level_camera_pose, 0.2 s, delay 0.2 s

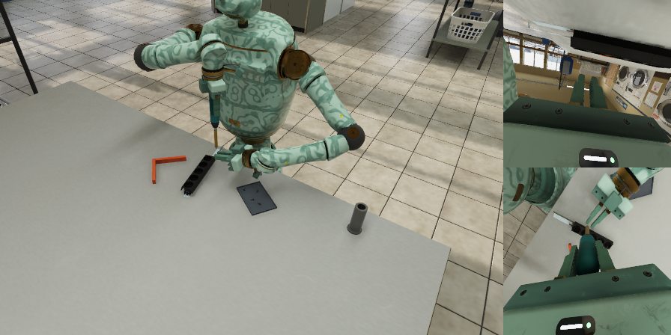R -108 586 1023, 0 100 2, 38 2 -92, 32. L -99 773 1014, -84 28 47, -49 0 -87, 11. Base. Camera 866, 2 63 77, 100 -3 0
R473646506500600502538502408032 L475693503416528547451500413011 B500500500

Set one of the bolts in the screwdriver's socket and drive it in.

R466657514500600501538500408022 L460700502428556540451500413000
